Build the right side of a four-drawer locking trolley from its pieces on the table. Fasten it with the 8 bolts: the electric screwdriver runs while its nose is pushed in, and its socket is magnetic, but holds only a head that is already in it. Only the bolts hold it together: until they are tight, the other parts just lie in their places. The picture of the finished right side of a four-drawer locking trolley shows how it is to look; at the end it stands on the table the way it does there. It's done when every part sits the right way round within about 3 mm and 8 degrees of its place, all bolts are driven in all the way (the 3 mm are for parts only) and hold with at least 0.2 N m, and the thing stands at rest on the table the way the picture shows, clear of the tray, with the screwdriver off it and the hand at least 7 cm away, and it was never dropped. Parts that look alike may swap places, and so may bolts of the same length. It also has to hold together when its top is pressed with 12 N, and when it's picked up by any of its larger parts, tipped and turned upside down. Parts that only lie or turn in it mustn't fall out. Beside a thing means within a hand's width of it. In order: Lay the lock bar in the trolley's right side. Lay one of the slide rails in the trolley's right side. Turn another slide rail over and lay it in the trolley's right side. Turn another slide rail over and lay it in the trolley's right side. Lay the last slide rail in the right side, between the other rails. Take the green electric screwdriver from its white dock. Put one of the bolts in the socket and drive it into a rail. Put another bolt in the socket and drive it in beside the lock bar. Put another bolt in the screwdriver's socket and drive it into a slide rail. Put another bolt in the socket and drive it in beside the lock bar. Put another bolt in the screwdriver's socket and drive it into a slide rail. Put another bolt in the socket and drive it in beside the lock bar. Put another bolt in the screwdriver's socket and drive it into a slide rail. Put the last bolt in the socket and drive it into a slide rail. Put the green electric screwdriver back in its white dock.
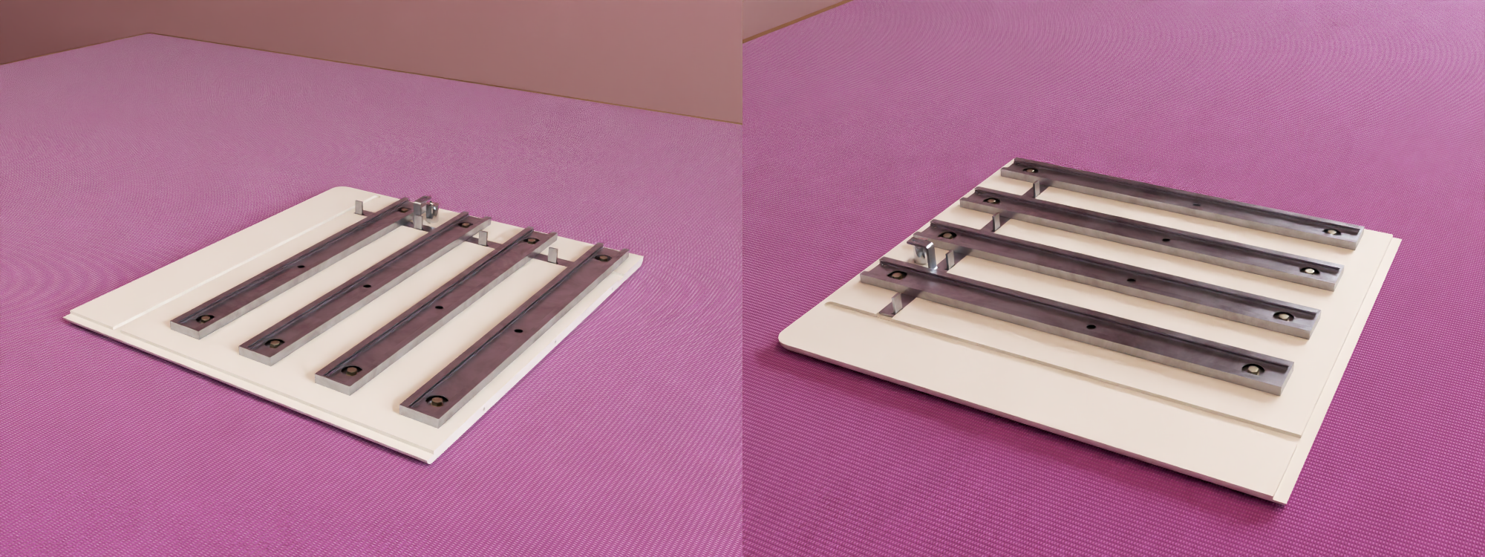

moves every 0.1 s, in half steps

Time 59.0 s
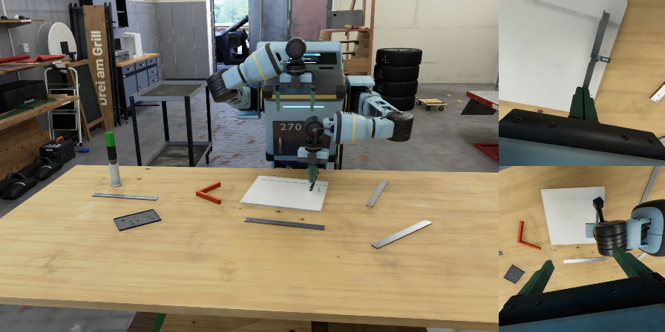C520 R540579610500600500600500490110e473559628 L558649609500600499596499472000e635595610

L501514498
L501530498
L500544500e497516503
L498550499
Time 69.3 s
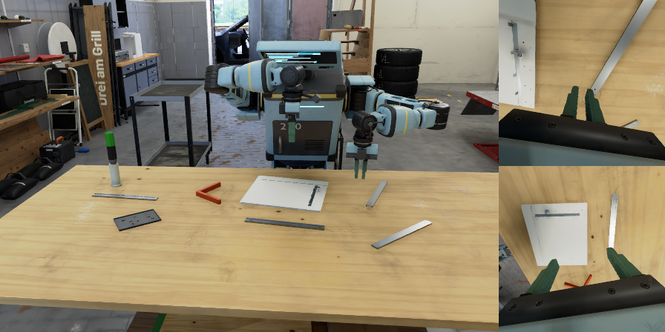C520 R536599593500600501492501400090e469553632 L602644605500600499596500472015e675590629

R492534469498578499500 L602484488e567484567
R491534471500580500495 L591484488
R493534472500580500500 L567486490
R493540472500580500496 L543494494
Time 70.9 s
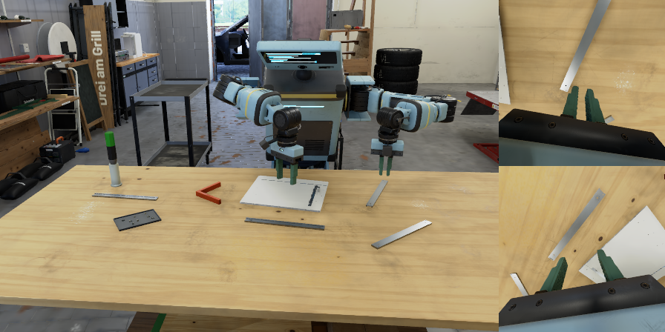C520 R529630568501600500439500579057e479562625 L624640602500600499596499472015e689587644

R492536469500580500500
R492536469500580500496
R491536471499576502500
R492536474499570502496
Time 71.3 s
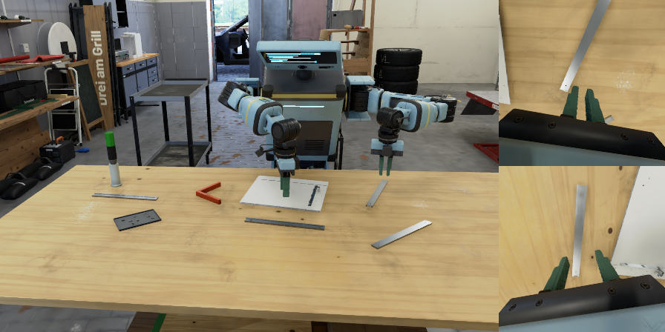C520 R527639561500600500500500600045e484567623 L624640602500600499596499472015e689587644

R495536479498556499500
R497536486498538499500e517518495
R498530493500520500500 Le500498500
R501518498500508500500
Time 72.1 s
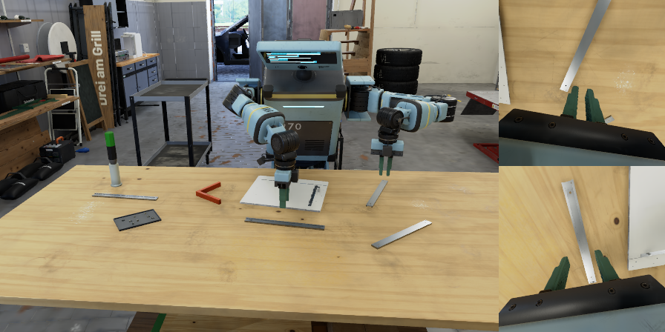C520 R526647558500600500525500597048e489571622 L624640602500600499596499472015e689587644

hold
hold
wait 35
R502506501
R501516503
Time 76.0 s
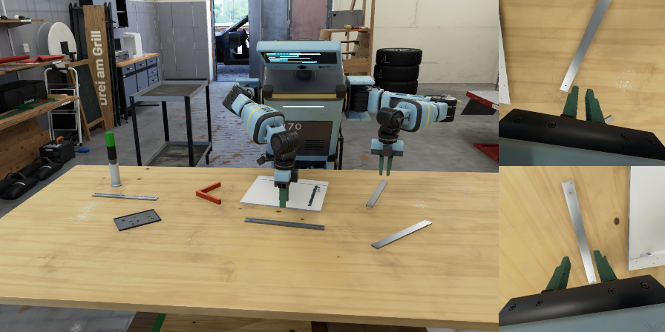C520 R526647558500600500525500597044e489571622 L624640602500600499596499472015e689587644

R501532503500498500500
R502552501
R502562501
R501560503
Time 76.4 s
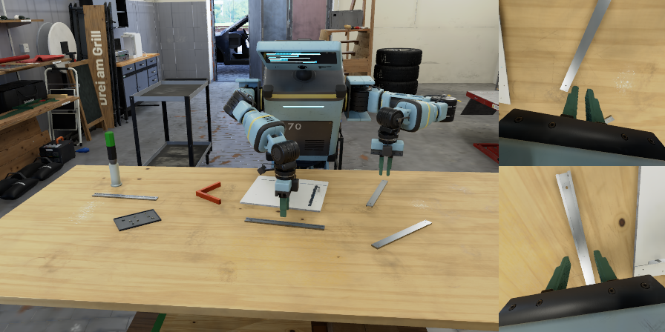C520 R527657559500600500524500597044e490577621 L624640602500600499596499472015e689587644

R499550502
R499538502
R499526502
R500516500
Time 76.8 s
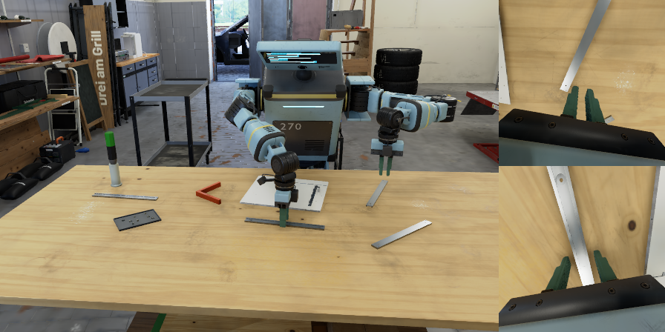C520 R527666559500600500525500597044e490582621 L624640602500600499596499472015e689587644

R500508500
hold
hold
R500500500500500500466
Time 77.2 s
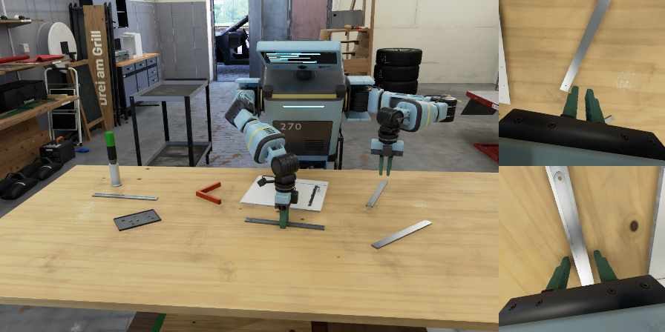C520 R527667559500600500525500597044e491583621 L624640602500600499596499472015e689587644

hold
hold
R500500500
hold
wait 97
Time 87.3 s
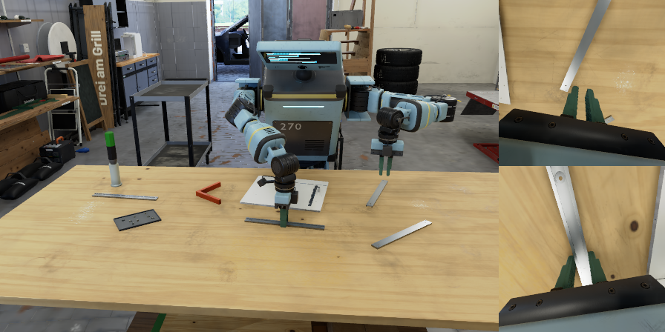C520 R527667559500600500525500597025e491583621 L624640602500600499596499472015e689587644

R500498500 L499500496500502500505
R500490500 L501500485500504500500
R500476500500498500500 L503500469500510500506
R501460503501494498500 L506500449500520500500
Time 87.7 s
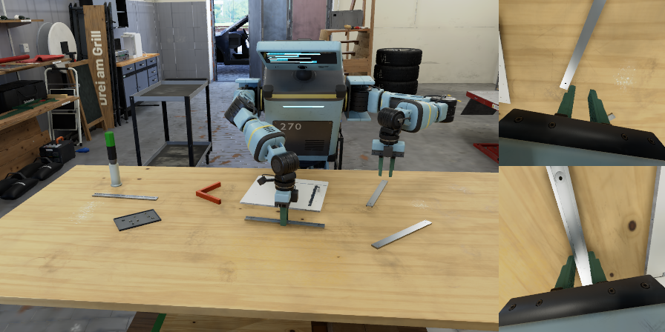C520 R527666559500600500524500597025e490582621 L624640600500600499595499469025e688587642

R503452510501484498500 L507500428500526500506
R502454518500468500500 L509502410500532500500
R503464527500452500500 L508504401500534500506
R504474536500436500500 L508504396500536500500e454496451
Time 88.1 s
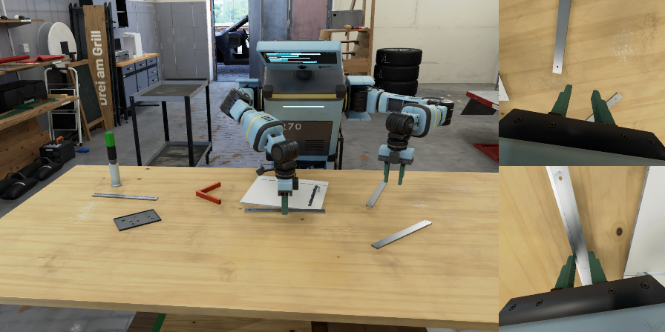C520 R527656563501600500501500600025e485574622 L626640580500600500585500448038e681588634

R504480542500424500500 L508504396498536499505
R505484546500420500500 L510502397498536499500
R505484546500420500500 L509506399498536499500
R505484546500420500500 L511512406498534499500
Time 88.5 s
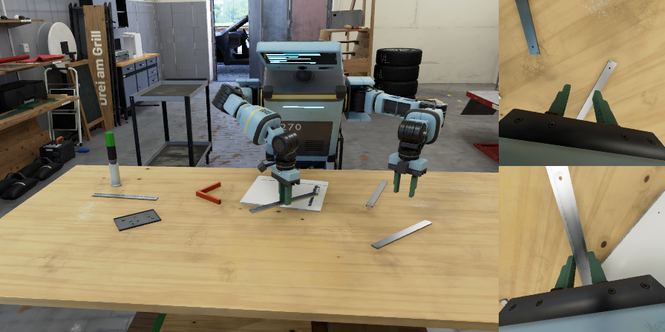C520 R528652572501600500445501584025e478569624 L628641558500600501568501427043e669588623

R505484544500420500500 L510516421498528499500
R505484546500420500500 L508518441498520499500
R505484546500418500500 L507520464498512499505
R505482546502418501500 L505518485498506499500
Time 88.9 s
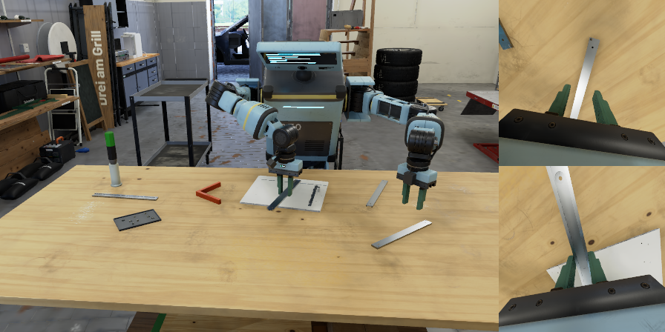C520 R529649582501600499407501536025e471567626 L629645545500600501555501417043e657590617

R505484546502420501500e480488510 L502514494e496498499
R505486546500420500500 L501506498498500499497
R505486544501420498500
R505486544500420500500
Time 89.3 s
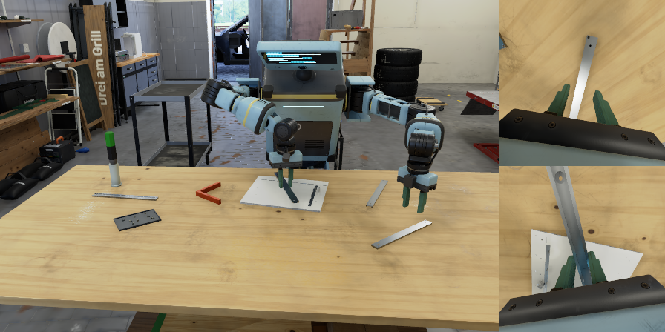C520 R531645592501600500403501476025e467565628 L630647545500600500554500416045e657590617

R503486544500420500500e484490509
R505486544500420500500
R505488544500420500500
R503492544500422500500
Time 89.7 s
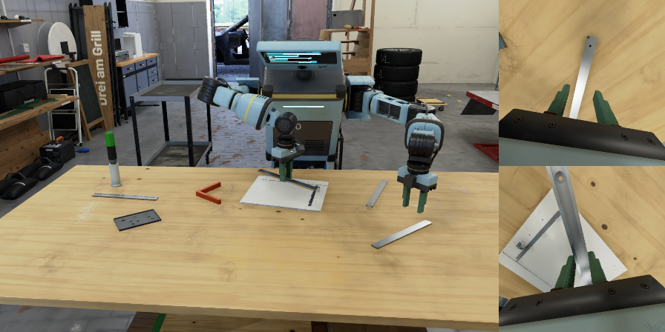C520 R532643600501600500428500430025e463564630 L630647545500600500554500416045e657590617

R503496539500432500500
R502504530500448500500e495500502
R503510520502466501500
R503512510502482501500
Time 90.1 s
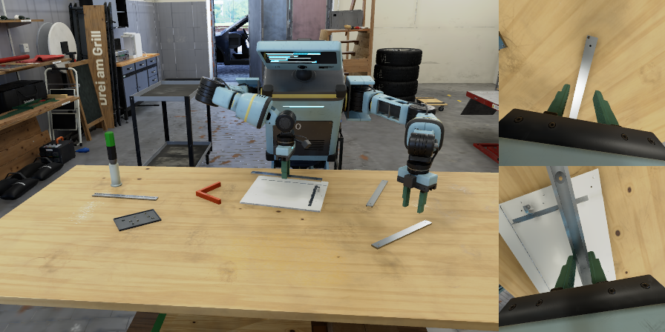C520 R532643608500600500469500405025e462564630 L630647545500600500555500416045e657589617

R501512504
R500506500
L500500500
hold
hold
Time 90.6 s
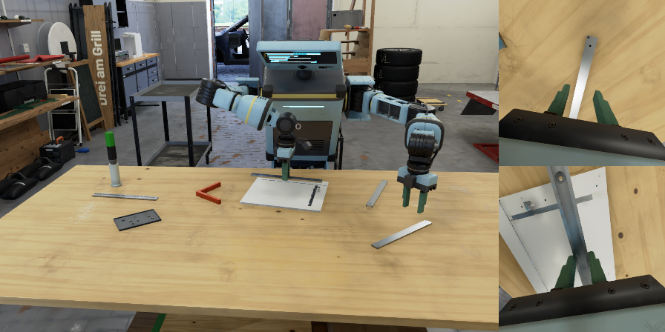C520 R532645609500600501472501404025e462565630 L630647544500600500554500416045e657590617

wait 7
R500504500
R500516500
R500532500
R500550500
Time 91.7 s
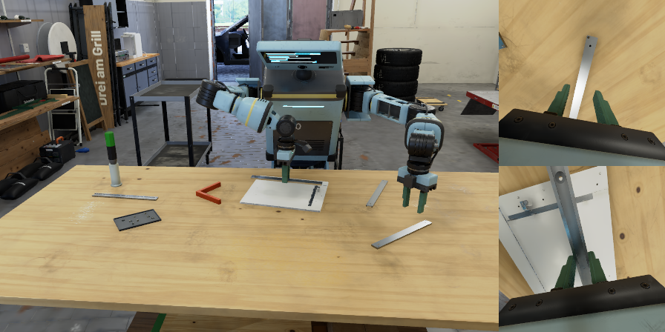C520 R532649609500600501472501404025e463567629 L630647544500600500554500416045e657590617

R501558498
R501556498
R500544500498500499500e509520493
R499534502
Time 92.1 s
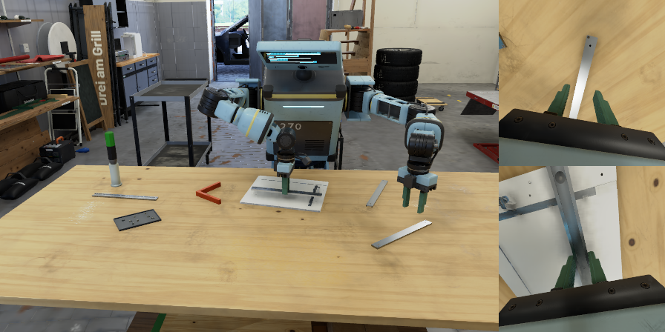C520 R533659608500600501472501404025e464574627 L630647544500600500554500416045e657590617

R500524500
R500516500
R499514502
R500510500
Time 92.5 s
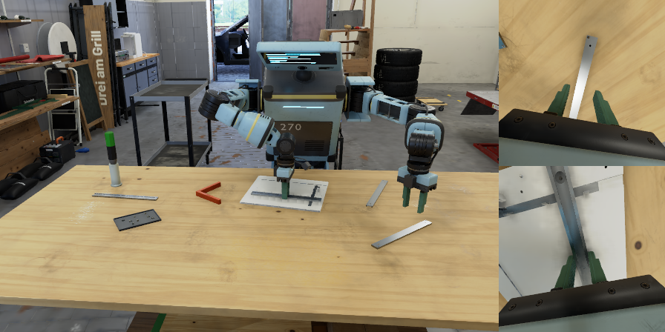C520 R532664609500600500472500404025e465576627 L630647544500600500555500416045e657590617

hold
R500502500
hold
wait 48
R500504500500500500514
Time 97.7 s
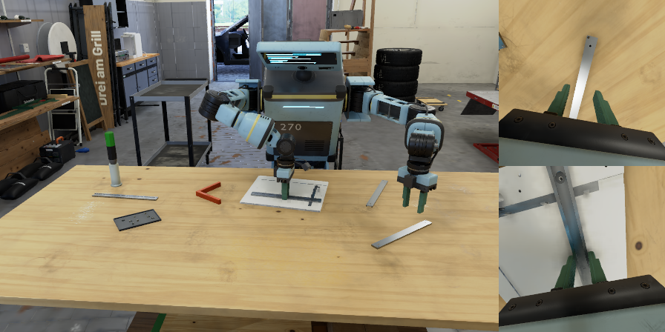C520 R532665609500600500472500404025e465576627 L630647545500600500554500416045e657590617

hold
hold
hold
R501502504
R501494503 L500510500
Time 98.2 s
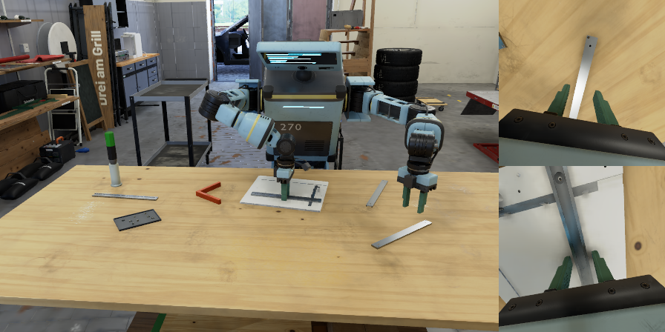C520 R532665609500600500472500404039e465576627 L630647544500600500555500416045e657590617

R501484503 L502522501
R500460500 L502540501
R498440499 L502556501
R500432500 L502562501500498500500
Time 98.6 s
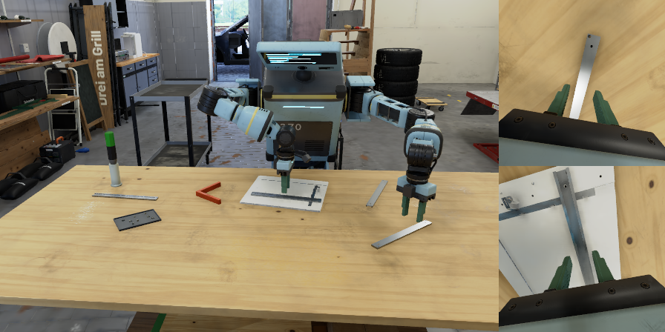C520 R532655609500600500472500404039e463572628 L630657545500600500555500416045e657594617

R500434500e496458511 L500558500
R502448501 L501546498
R502468501 L503534499
R500486500 L501520498
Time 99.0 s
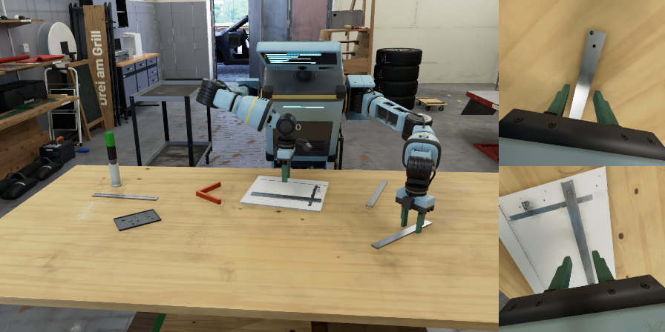C520 R533646609500600500472500404039e462565630 L631666544500600500555500417045e655599617

L500510500
L500504500
hold
L500500500500500500466
hold
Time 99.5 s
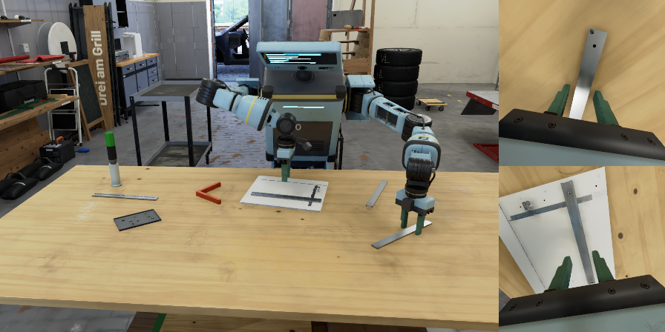C520 R532645609500600500472500404039e462565630 L631667544500600500555500417044e655600617

hold
hold
hold
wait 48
R500498500501500498500 L500496500
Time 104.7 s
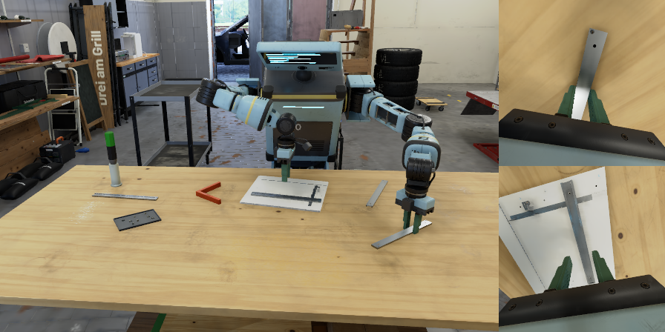C520 R532646609500600500472500404039e462565630 L631667544500600500555500417025e655600617

R501494498499498491500 L500488500
R499490496497496480505 L497474501499500502500
R498484493496496464500 L494458504501502504500e512476502
R498474489494494451500 L483446511500504511500
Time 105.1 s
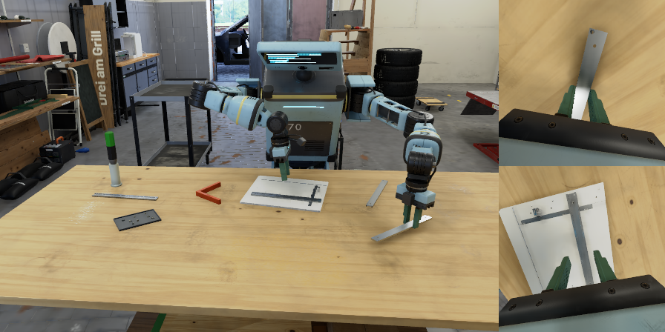C520 R533642607520598498475503403044e454568634 L630660545498600500554501416025e656597617

R498468487493494442500 L463440521501508520500
R500464487491492437500 L444442533502514529500
R501460485490492435500e421560565 L427446542501518539500
R499458485490494435500 L417450549500518547500
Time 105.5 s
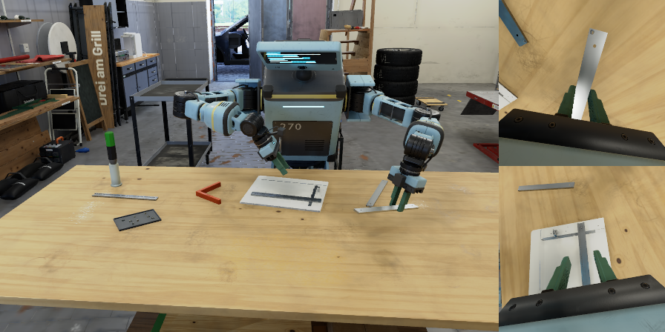C520 R532634604562578494483507402044e435579647 L616648553475597502543513411025e663594620

R497456484490496435500 L413450552499518551500
R493456485489496436505 L413448553497520550500
R491454484487496436500 L412446555495520549500e530516524
R493454485487496436500 L411448557494518551500
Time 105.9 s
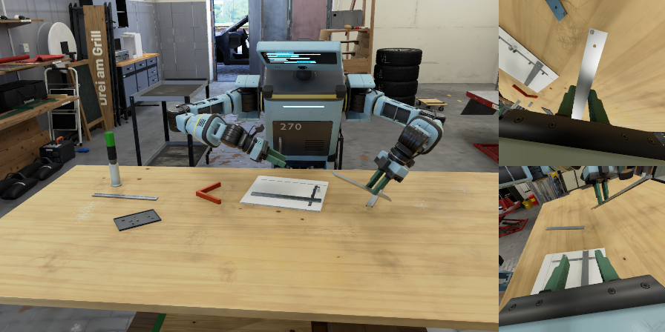C520 R531624601591540491488504401049e426596659 L597637564443582505523522405025e670598626

R495456485486496438497 L411454557492516550500
R503460486488498445500 L410462555491514550500
R521470489490498456500 L409472552490514552500e506544519
R541478492494498470500 L408480554490512552500
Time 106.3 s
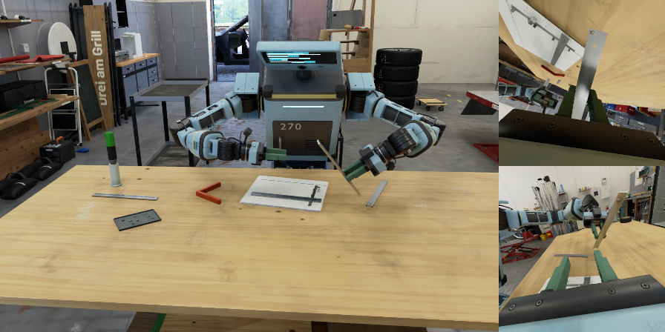C520 R533616598599505490490500400046e427612663 L578629576417556508505520402025e673606630

R555488494497500484500 L407486556488510551500
R555494496 L408488560485510552500
R539498497 L410488561485508552500e477576522
R522500499 L416490557487504548500
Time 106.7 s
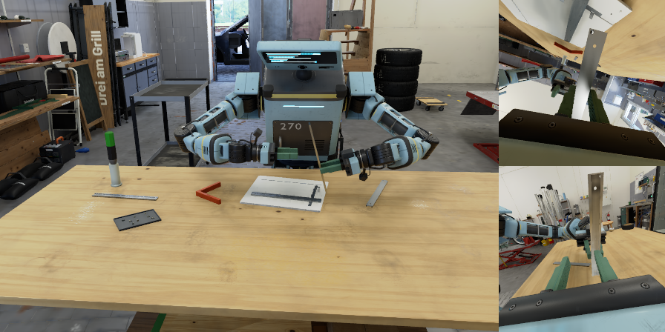C520 R542615597600501490490500400046e433617658 L558627589403522510492509401025e670620634

L425490547487502542500
L442492537490502535500
R500500500 L461494524492500523500
L480498514495500513500
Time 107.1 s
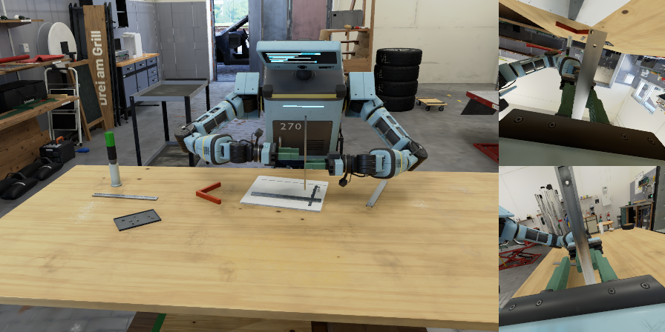C520 R543615597600501490490500400046e433617657 L548625596400502509491501400025e662634638

L491500507
hold
hold
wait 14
R503500499
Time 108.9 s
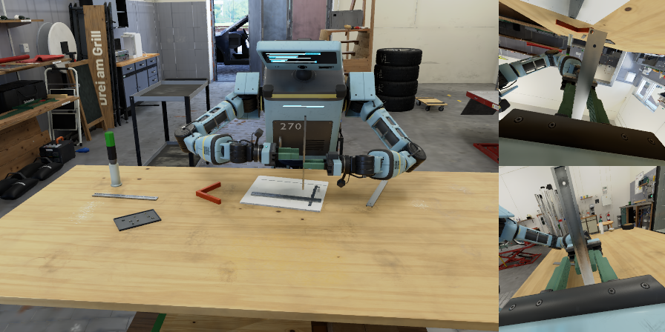C520 R543615597600501490490500400046e434617657 L547625597400500510490500400025e661636639

R507500498
R513498498
R522496499e508494484
R523496500
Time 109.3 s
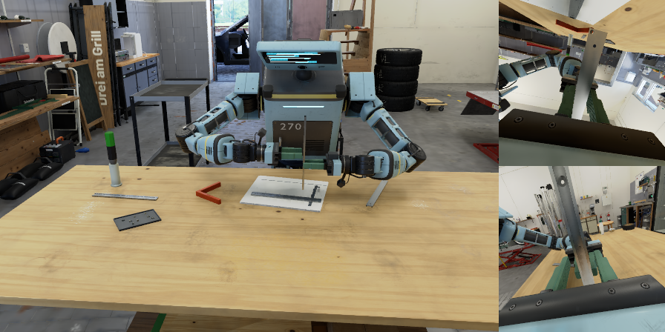C520 R546615597600501490490500400046e435617655 L547625597400500510490500400025e661636639

R517500500
R509500499
hold
hold
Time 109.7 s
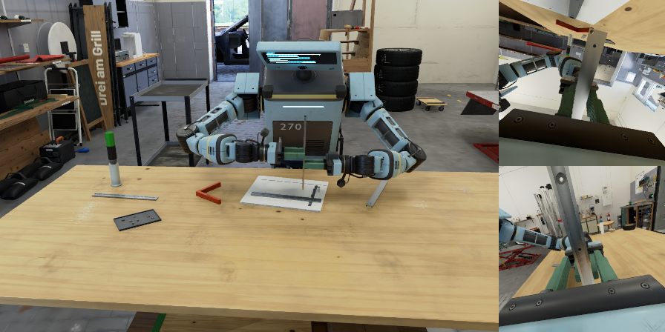C520 R548615597600501490490500400046e436617654 L547625597400500510490500400025e661636639

R500500500500500500465
hold
hold
hold
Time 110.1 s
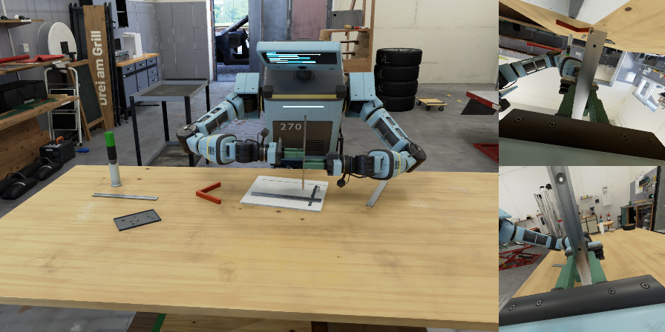C520 R548615596600501490490500400024e436617654 L547625597400500510490500400025e661636639

hold
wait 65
L500500500500500500520
hold
hold
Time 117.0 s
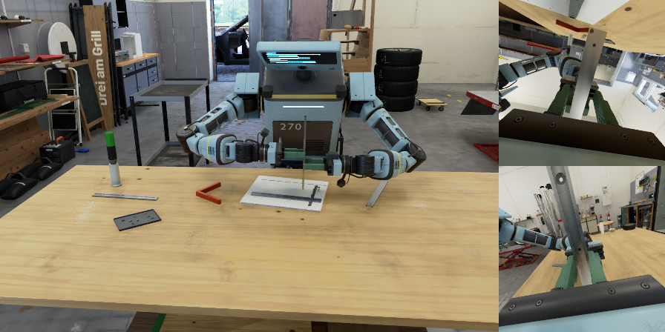C520 R548615597600501490490500400024e436617654 L547625597400500510490500400045e661636639

L500500500
hold
L507500498e508494501
L516500497
L533502497
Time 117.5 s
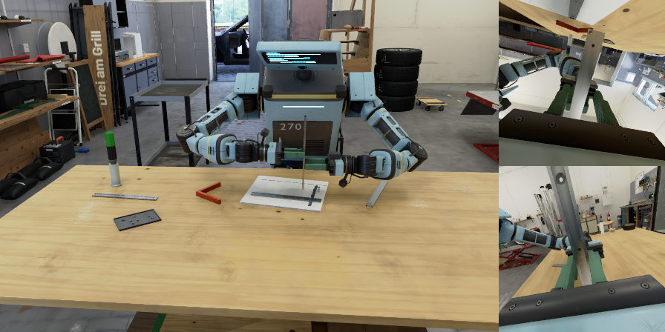C520 R548615597600501490490500400024e436616654 L548625596400500510490500400045e663635639

L547502498503500499500
R499502504495498502500 L560506498506500489500
R499504508487498508500 L565510502511500481500e557454514
R499508515472498518500 L567516509520496467500
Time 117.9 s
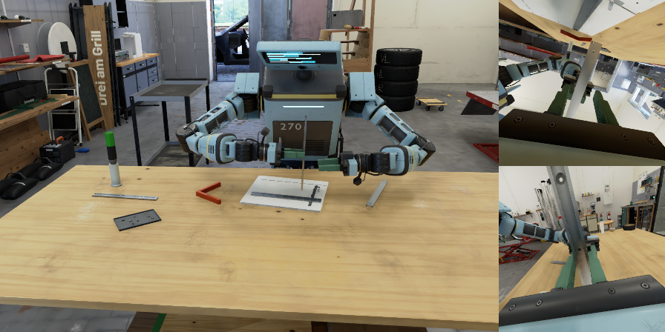C520 R548616598600504491491492401024e435616654 L562627596401510509491507401045e672630643

R499514521461496526500 L569518514527494454500
R499518527449492535500 L570522517530490447500
R498520529441488540500 L570526517531486443500
R495522530438482541500 L572526520532484441500
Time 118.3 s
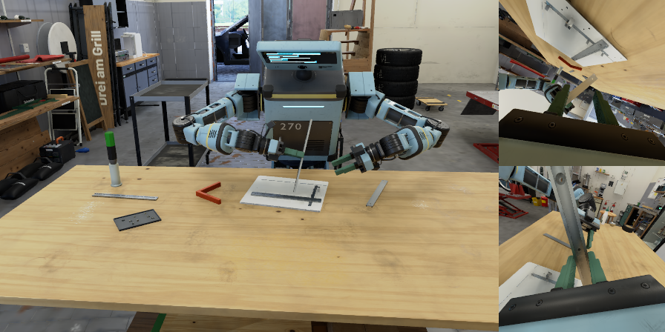C520 R548620604596527491506453412024e432606653 L578632600412546507508530405045e685612645

R497524531440478542500e493442489 L573524522530480441500
R495524530443474541500 L575520521527476442500
R495522532443470541500 L575518521525472443500
R493522531445466542500e505454485 L575516521523468442500
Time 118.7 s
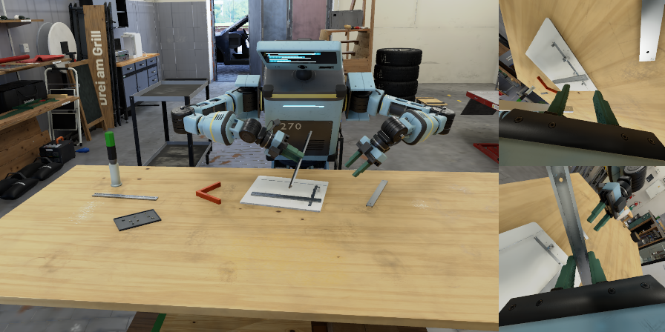C520 R547625610587549493535429439024e431596651 L592636604434575505536538415045e690600647

R493520531447462540500 L574516518519466443500
R493520531452458540500 L575516516514466443500
R495520532453454541500 L577518517512464443500e497476490
R495518532458450540500e525460473 L572520518509464446500
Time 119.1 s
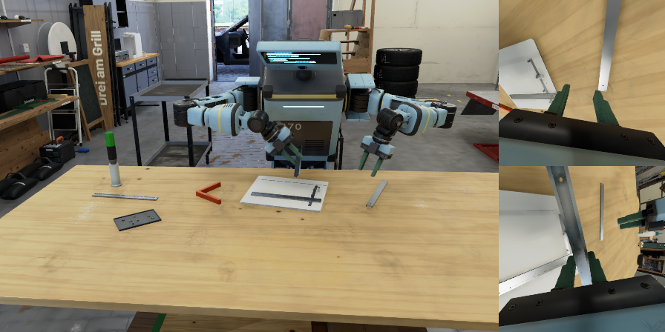C520 R545630618568573494573432491024e434588647 L611640608474597501574521436045e691594647

R494520534460448541500 L566520517505466451500
R492520533462446540500 L550522516501474462500
R492520535469444540500 L532526512501482475500
R492516533473440539500e544462467 L517524506501490485500
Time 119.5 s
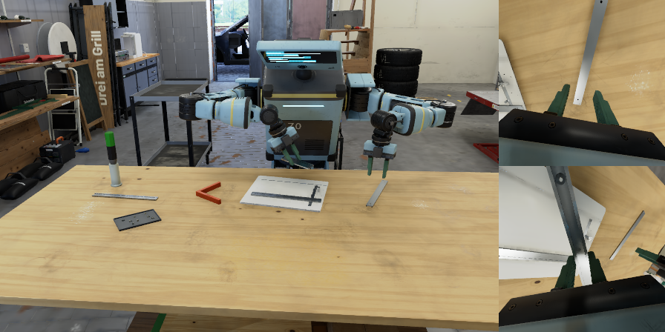C520 R543634625545589496583460540024e441580640 L620645611499600500587501451045e690593646

R492518533476438538500 L507518505e499508497
R492516533480436537500e553466466 L501510503
R490516535485436537500
R492510529488436534500
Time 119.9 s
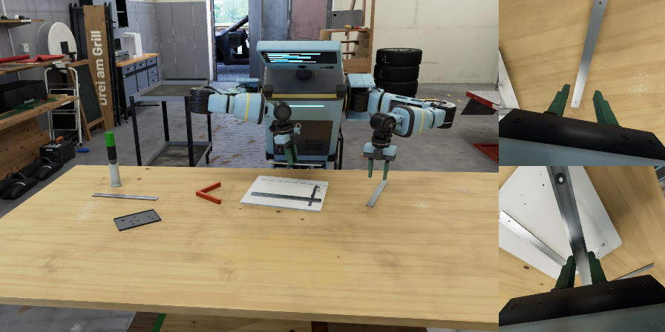C520 R541638632520598498560489580024e453573633 L621647611500600500587500451045e690593646

R492520529494438534500e561478471 L500504500500500500500
R494522523496450528500
R496524518499464521500 L500500500
R498522512500478511500
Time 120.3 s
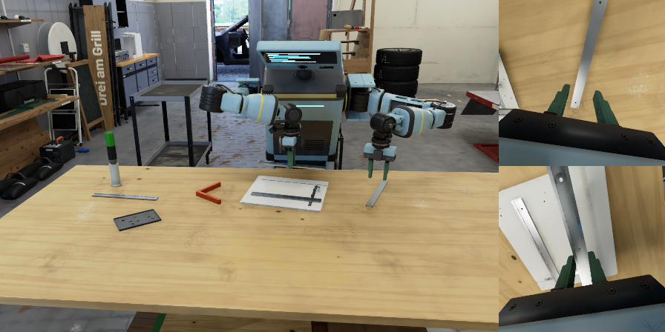C520 R540643637501600500530500595024e464570628 L621647611500600500587500451045e690594646

R501518504501490504500
hold
R500502500
hold
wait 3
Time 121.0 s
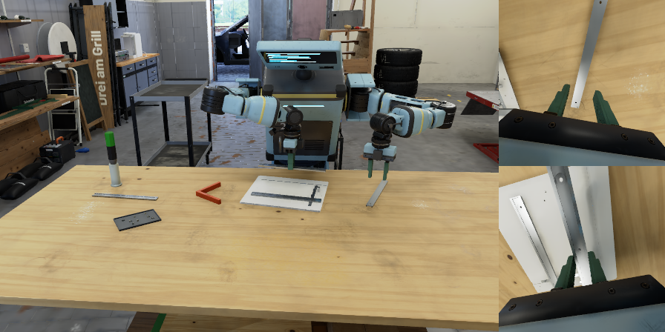C520 R540645637500600500528500596024e466571627 L621647611500600500587500451045e690594646

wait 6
R500500500
R500508500
R502524501
R502540501
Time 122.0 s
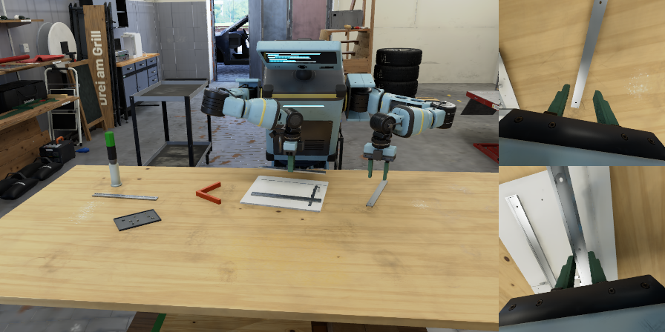C520 R540647637500600500528500596024e466573627 L621647611500600500587500451045e690594646

R499554502e509528493
R499558504
R499550502
R501538498
